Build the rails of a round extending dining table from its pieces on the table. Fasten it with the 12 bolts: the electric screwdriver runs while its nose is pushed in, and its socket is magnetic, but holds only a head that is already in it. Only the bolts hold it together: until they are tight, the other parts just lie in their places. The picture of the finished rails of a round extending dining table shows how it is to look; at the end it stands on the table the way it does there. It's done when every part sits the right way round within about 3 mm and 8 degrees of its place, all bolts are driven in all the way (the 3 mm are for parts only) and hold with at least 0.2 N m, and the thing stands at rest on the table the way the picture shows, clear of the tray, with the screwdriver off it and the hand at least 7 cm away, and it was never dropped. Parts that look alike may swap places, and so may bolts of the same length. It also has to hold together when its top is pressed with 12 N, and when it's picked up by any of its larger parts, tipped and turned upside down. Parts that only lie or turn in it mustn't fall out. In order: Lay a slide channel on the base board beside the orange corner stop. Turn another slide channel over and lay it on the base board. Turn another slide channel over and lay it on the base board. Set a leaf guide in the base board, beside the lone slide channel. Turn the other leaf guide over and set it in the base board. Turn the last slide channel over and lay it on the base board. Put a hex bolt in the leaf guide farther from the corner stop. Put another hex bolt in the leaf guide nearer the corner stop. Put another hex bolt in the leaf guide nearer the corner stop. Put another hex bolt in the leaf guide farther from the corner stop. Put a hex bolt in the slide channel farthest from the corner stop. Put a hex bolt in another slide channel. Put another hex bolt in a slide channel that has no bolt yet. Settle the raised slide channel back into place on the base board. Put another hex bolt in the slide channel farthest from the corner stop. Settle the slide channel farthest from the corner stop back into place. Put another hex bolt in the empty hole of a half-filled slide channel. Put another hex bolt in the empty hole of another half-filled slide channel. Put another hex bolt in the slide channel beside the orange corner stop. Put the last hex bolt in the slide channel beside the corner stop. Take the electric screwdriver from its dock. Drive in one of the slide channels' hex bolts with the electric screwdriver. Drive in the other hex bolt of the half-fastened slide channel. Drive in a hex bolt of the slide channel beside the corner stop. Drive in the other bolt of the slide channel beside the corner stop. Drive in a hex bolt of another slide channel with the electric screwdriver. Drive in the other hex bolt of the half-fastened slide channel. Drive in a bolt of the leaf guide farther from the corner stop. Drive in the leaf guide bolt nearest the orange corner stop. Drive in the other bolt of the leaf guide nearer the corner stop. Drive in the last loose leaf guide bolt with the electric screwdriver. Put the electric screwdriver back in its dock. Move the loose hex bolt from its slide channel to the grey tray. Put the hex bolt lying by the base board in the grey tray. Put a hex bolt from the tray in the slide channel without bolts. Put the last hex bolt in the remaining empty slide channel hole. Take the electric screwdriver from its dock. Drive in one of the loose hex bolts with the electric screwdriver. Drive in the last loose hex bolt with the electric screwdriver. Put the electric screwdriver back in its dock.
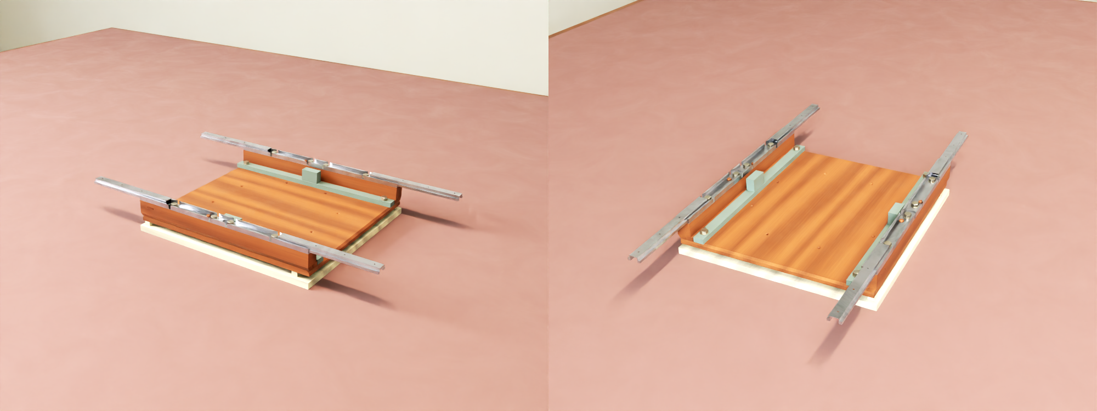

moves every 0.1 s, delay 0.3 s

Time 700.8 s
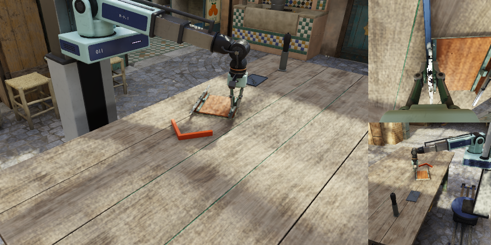C530 R553641534501600500406501533011e531579544

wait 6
R500499500
hold
R500498501
R500498501
hold
hold
hold
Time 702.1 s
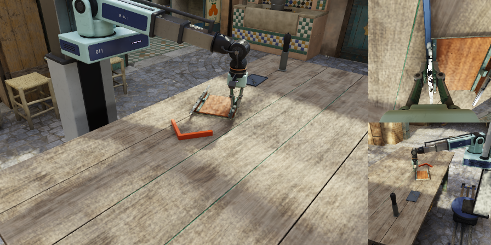C530 R553641534501600500406501533011e531579544

hold
hold
hold
hold
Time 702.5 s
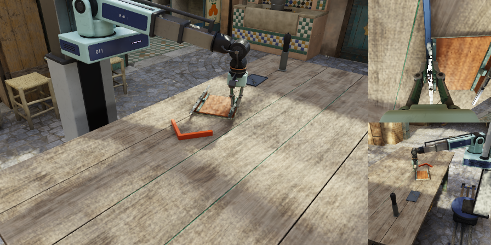C530 R553640534501600500406501533011e531579544

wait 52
R501500501
R501500502
hold
hold
hold
